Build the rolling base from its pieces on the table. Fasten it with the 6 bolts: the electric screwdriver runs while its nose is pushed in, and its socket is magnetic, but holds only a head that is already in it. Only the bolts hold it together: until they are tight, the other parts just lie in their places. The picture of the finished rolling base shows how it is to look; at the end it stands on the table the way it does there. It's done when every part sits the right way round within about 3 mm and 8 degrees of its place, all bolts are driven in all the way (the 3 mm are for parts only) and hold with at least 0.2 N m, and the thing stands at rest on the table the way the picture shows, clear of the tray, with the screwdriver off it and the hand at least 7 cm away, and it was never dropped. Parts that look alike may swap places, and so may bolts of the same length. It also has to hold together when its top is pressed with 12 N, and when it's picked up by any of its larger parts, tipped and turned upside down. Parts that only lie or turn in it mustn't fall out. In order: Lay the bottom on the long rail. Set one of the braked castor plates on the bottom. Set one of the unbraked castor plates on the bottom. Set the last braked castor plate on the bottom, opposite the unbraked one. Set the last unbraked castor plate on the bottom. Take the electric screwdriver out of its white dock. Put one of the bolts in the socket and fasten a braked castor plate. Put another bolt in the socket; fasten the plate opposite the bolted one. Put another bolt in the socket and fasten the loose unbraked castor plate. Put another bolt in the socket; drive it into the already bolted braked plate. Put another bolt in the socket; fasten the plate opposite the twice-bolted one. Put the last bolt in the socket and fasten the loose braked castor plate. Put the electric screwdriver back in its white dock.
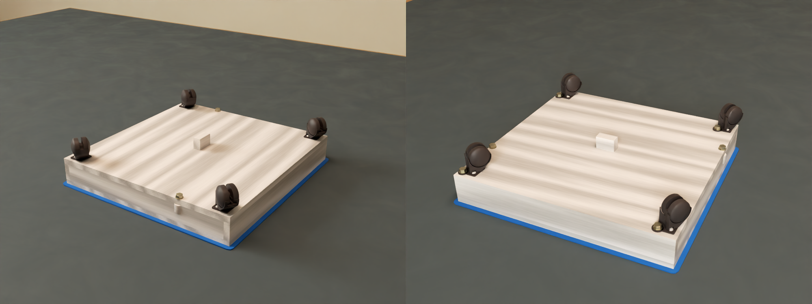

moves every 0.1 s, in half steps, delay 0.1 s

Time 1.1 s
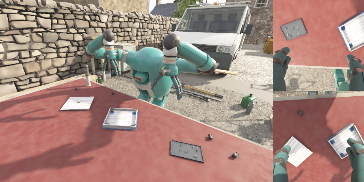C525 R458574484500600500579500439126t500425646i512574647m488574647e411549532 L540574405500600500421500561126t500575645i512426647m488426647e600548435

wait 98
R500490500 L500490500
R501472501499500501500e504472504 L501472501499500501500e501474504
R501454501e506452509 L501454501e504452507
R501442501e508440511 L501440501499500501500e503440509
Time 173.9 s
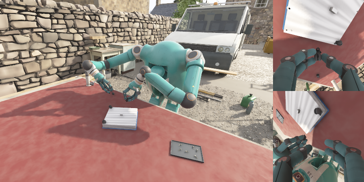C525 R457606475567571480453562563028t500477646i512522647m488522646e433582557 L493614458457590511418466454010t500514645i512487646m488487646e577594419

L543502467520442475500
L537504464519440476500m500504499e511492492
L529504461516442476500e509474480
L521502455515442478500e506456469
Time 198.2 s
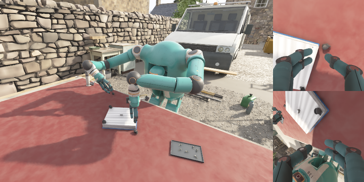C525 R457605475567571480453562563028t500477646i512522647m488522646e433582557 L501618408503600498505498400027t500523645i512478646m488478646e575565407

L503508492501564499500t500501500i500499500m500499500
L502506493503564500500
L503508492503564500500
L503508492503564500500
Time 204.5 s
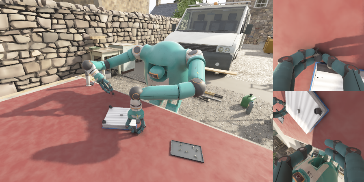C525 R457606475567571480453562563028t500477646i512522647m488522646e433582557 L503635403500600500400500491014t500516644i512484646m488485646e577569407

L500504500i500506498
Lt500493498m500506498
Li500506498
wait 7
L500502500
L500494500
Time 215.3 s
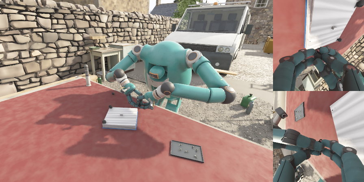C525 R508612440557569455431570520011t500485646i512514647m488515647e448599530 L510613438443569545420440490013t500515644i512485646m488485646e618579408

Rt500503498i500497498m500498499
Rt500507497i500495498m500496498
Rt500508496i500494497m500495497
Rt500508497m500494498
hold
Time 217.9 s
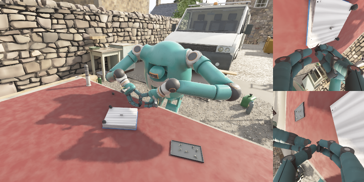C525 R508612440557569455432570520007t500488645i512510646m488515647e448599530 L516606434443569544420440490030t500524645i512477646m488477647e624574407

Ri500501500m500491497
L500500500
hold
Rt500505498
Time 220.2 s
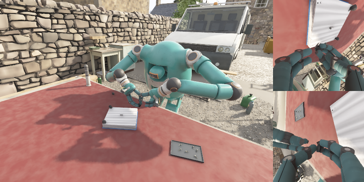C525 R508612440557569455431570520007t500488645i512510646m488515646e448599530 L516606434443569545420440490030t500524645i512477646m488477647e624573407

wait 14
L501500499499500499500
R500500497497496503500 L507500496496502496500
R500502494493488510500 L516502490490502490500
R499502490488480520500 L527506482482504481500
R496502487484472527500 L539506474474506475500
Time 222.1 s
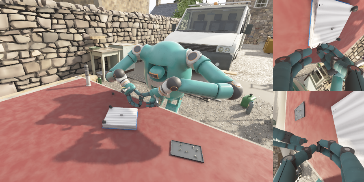C525 R508613439556571457425565511007t500488645i512510646m488515646e448598528 L519607432449576540416446495030t500524645i512477646m488477647e624570406

R495500483480460534500 L552508467467508465500
R495502480477454536500 L561510463463510458500
R495502480478450538500 L564510460461510457500
R493502479478448538500 L562510460463510458500
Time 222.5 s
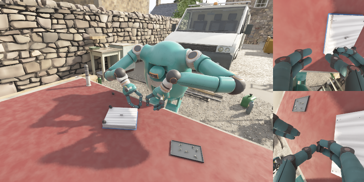C525 R506613435551577461414546480007t500488645i512510646m488515646e447591521 L531609424471593523406468511030t500524645i512477646m488477647e621560404

R495502477480448536500 L552508467468510461500
R496502479481448535500 L539508477475508468500e475480494
R495502480481446535500 L526506483483506480500
R493502479482444534500 L516502490492504489500
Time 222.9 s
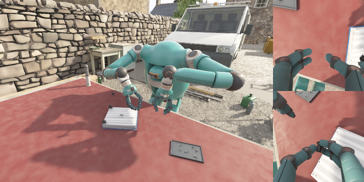C525 R505614430543584467421517441007t500488645i512510646m488515646e448583513 L542611417497600503402496521030t500524645i512477646m488477647e617556403

R495506480485442531500 L507504496497500494500
R496502479485442531500 L501500499499500499500
R495502480487442529500
R493502479488440528500
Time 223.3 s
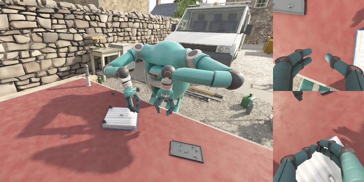C525 R504615425534591475457491410007t500488645i512510646m488515646e450577505 L543611416500600500402500522030t500524645i512477646m488477647e616556402

R495502477490438530500 L499500501
R496504479491438528500
R495504480494440525500
R495502480494440523500
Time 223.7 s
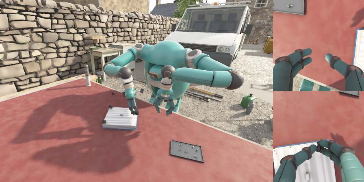C525 R502616421524595483504481402007t500488645i512510646m488515646e455571497 L543611417500600500402500522030t500524645i512477646m488477647e616556402

R496502479495436521500
R496504479497436523500
R493504479498436521500
R493502479500436520500
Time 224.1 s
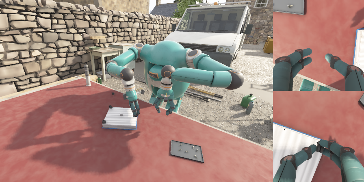C525 R501616417516598489546482413007t500488645i512510646m488515646e461565490 L543611417500600500402500522030t500524645i512477646m488477647e616556402

R496502479501436518500
R496504479503436517500
R496508482505440514500
R496512484505450511500
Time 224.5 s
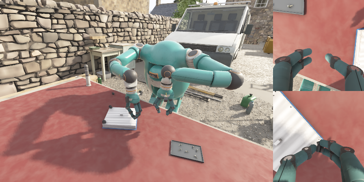C525 R500618412506600498585493448007t500488645i512510646m488515646e469561484 L543611417500600500402500522030t500524645i512477646m488477647e616556402

R497520489501468507500
R499526493501484504500
R499524499500494503500
R500518500
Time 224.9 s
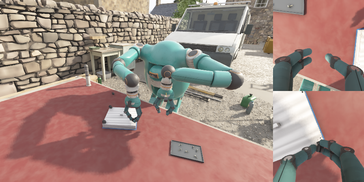C525 R500622411503600500593497463007t500488645i512510646m488515646e473562482 L543611417500600500402500522030t500524645i512477646m488477647e616556402

R500510500500500500500
hold
hold
hold
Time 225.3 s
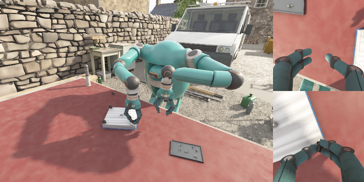C525 R500624411503600500593497463007t500488645i512510646m488515646e474563482 L543611417500600500402500522030t500524645i512477646m488477647e616556402

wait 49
R499502501501498499500
R497504503503496497500
R497506503
R497506500
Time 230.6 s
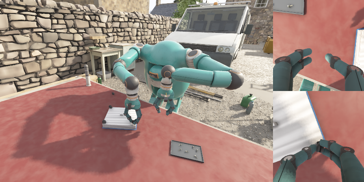C525 R499624411504600501593497464007t500488645i512510646m488515646e474563482 L543611417500600500402500522030t500524645i512477646m488477647e616556402

R499506499t500504498
R501504499
R503504500
R500504500t500505499
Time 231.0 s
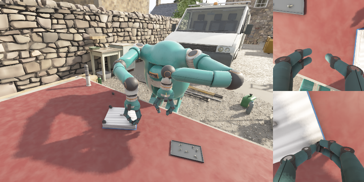C525 R499625411504600501593497464008t500487645i512510646m488514646e474564482 L543611417500600500402500522030t500524645i512477646m488477647e616556402

R500506500
R500504500
hold
R500500500t500505498
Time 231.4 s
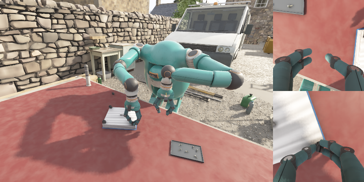C525 R499626411504600501593497464008t500487645i512510646m488514646e474564482 L543611417500600500402500522030t500524645i512477646m488477647e616556402

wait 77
Rt500503499m500495498
Rt500501500m500499500
Rt500499500i500502500m500501500
Rt500498500m500502500
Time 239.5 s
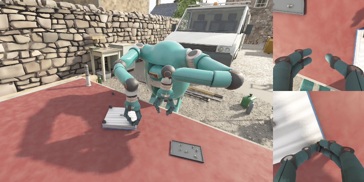C525 R499626411504600501593497464008t500487646i512510646m488515646e474564482 L543611417500600500402500522030t500524645i512477646m488477647e616556402

hold
hold
Rt500498500i500503500m500501500
hold
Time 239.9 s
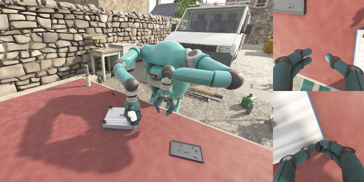C525 R499626411504600501593497464012t500485646i512512646m488517646e474564482 L543611417500600500402500522030t500524645i512477646m488477647e616556402

Rt500497500i500503500
Ri500503500m500499500
Rt500496500i500505500m500502500
hold
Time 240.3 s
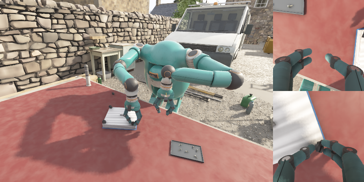C525 R499626411504600501593497464017t500483646i512515646m488517646e474564482 L543611417500600500402500522030t500524645i512477646m488477647e616556402

Rt500497500
hold
R500498500
R500490500
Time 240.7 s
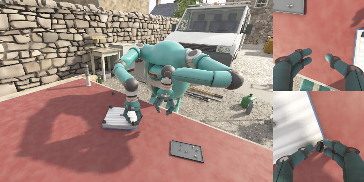C525 R499626411504600501593497464023t500479646i512519646m488520646e474564482 L543611417500600500402500522030t500524645i512477646m488477647e616556402

R500480500e494484497
R500470500
R499468501
R500472500
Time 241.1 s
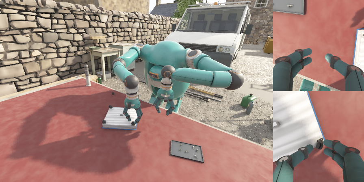C525 R499620411504600501593497464023t500479646i512519646m488520646e473561482 L543611417500600500402500522030t500524645i512477646m488477647e616556402

R500484500
hold
hold
R500500500
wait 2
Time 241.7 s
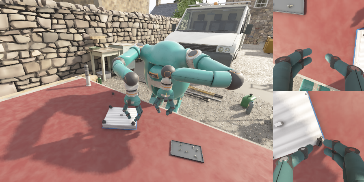C525 R499618411504600501593497464023t500479646i512519646m488520646e473560482 L543611417500600500402500522030t500524645i512477646m488477647e616556402

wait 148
R500490500e506504500 L500492500
R499472499499500501500e518506505 L500476497499500501500e501498507
R500458497e532498508 L499460499
R500462500e541490511 L500464500e501486516
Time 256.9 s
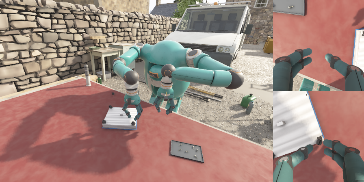C525 R499612411503600500593497464023t500479646i512519646m488520646e476560482 L543606416499600499402499522030t500524645i512477646m488477647e616554404

Re541500508 L501484501
R501508501503500500500e528514503 L501504501501500499500e497512508
R501514501
R500504500 L500504500
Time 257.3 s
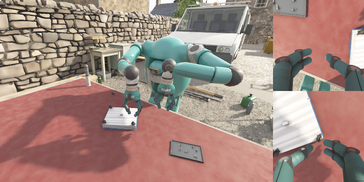C525 R499612411504600502593497464023t500479646i512519646m488520646e482561483 L543605417500600500402500522030t500524645i512477646m488477647e616555406

L499494499
hold
hold
hold
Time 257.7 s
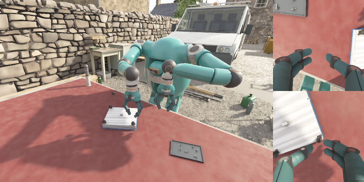C525 R499611411503600501593497464023t500479646i512519646m488520646e482561483 L543604416500600500402500522030t500524645i512477646m488477647e616555406

hold
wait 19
R494496514500496500500
R485488534500488500500i500501500m500501500
R472492560499478499500
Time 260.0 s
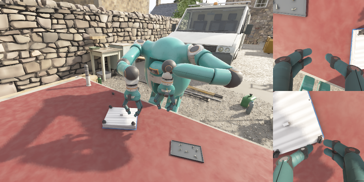C525 R497610416503600501595497470023t500479646i512519646m488520646e478563486 L543604416500600500402500522030t500524645i512477646m488477647e616555406

R465504581499470499500t500499500e415536562
R460512597500466500500e403518575
R460512600500464500500i500501500e400490577
R461514601500462500500e410486579
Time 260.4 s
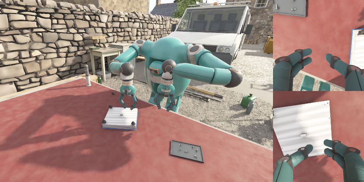C525 R490612434503600500600497492025t500478646i512520646m488520647e458566501 L543604416500600500402500522030t500524645i512477646m488477647e617555406

R461512598500464500500t500499500m500501500
R460514597501464499500i500501500
R457512597501464499500
R457512594500464500500
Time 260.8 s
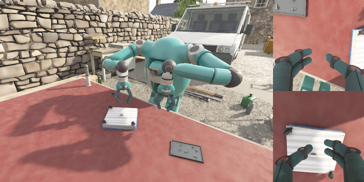C525 R480615458502600500597498522026t500478646i512521646m488521647e443567519 L543604416500600500402500522030t500524645i512477646m488477647e617555406

R459512593500464500500t500499500i500501500m500501500
R460512597501464501500
R462512596501464501500
R460512597500464500500i500501500
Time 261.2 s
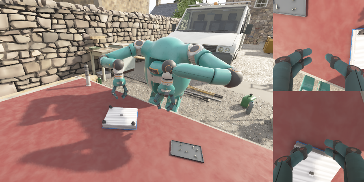C525 R472617476501600500589499545028t500477646i512522646m488522647e434566540 L543604416500600500402500522030t500524645i512477646m488477647e617555406

R459512595500464500500m500501500
R459512595500464500500t500499500
R459512593500464500500
R459514595501464501500i500501500
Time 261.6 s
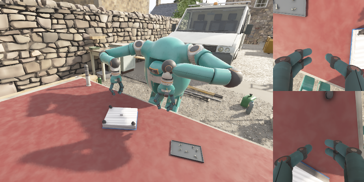C525 R463620497501600500574499567029t500476646i512522646m488523647e431558564 L543604416500600500402500522030t500524645i512477646m488477647e616555406

R460514594501464501500
R460514594500466500500
R462514590500468500500
R471520567500474500500
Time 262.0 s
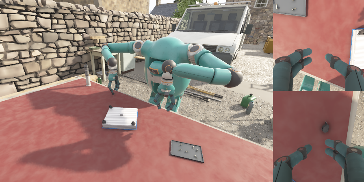C525 R455623517500600500554500584030t500476646i512523646m488523647e434543586 L543604416500600500402500522030t500524645i512477646m488477647e616555406

R485526531
R497522508500496500500
R500510500
hold
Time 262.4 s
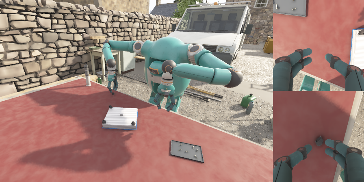C525 R453627521500600500549500587030t500476646i512523646m488523647e435542589 L543604416500600500402500522030t500524645i512477646m488477647e616555406

hold
hold
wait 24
R500504500
R501514501
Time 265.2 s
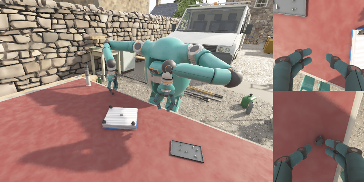C525 R453627521500600500549500587030t500476646i512523646m488523647e435542589 L543604416500600500402500522030t500524645i512477646m488477647e616555406

R503522503500498500500
R501526501
R500524500
R500520500
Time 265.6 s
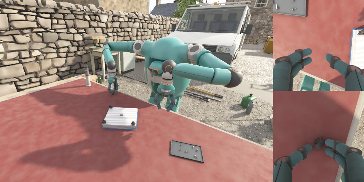C525 R453632521500600500548500588030t500476646i512523646m488523647e435546588 L543604416500600500402500522030t500524645i512477646m488477647e616555406

R500514500
R500508500
hold
hold
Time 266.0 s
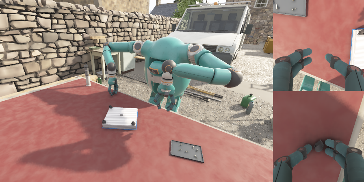C525 R453634521500600500548500588030t500476646i512523646m488523647e435547588 L543604416500600500402500522030t500524645i512477646m488477647e616555406

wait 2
R500500500
R500502500501500501500
hold
R500502500t500506500i500495500m500495500
Ri500489500m500490500
Rm500495500
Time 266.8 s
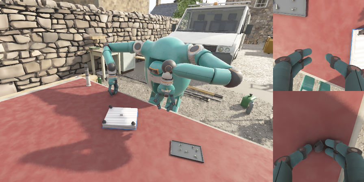C525 R453634521500600500548500588026t500478646i512522646m488521647e435548588 L543604416500600500402500522030t500524645i512477646m488477647e616555406

R500502500t500506500i500495500m500495500
Rt500502500i500499500m500499500
Rt500505498i500498499m500496499
Rt500508497i500494498m500494498
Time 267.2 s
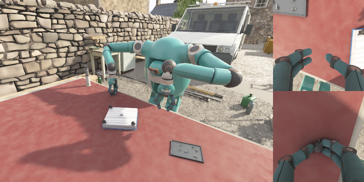C525 R453634521500600500548500588017t500481646i512516647m488515647e435548588 L543604416500600500402500522030t500524645i512477646m488477647e616555406

Rt500510496i500492497m500493497
hold
R500502500t500509497i500491497
Rm500496499
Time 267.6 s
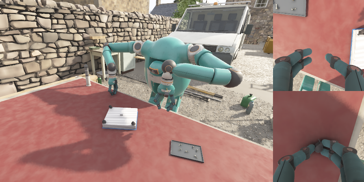C525 R453634521500600500548500588012t500484645i512515646m488511645e435548588 L543604416500600500402500522030t500524645i512477646m488477647e616555406

Rm500497500
Ri500490497m500498500
hold
R500504500
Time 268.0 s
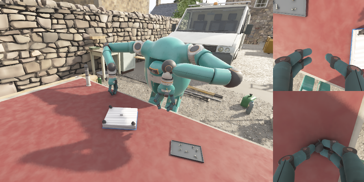C525 R453634521500600501548500588011t500485645i512515646m488510645e435548588 L543604416500600500402500522030t500524645i512477646m488477647e616555406

hold
R500502500i500492497
hold
Ri500490497
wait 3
R500496500i500491497
R500486500
R500470500i500489496
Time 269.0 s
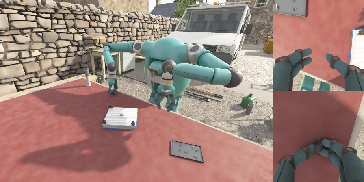C525 R453632522500600500548500588010t500485645i512515647m488510645e435547588 L543604416500600500402500522030t500524645i512477646m488477647e616555406

R500456500m500499500
R501460499
R500472500
R500484500
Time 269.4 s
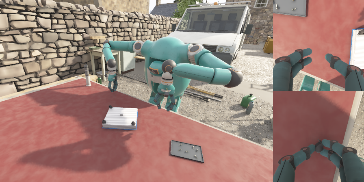C525 R453625521500600500548500588011t500485645i512515647m488510645e435541589 L543604416500600500402500522030t500524645i512477646m488477647e616555406

hold
R500500500
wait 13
Rt500507497
hold
hold
hold
hold
hold
hold
hold
hold
Ri500489495
hold
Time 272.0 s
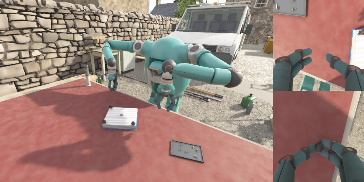C525 R453625521500600500548500588011t500485645i512515646m488510645e435541589 L543604416500600500402500522030t500524645i512477646m488477647e616555406

R500500500500504500500
R500500497499508499500
R502498493499518496500i500490496
R503496489500532494500
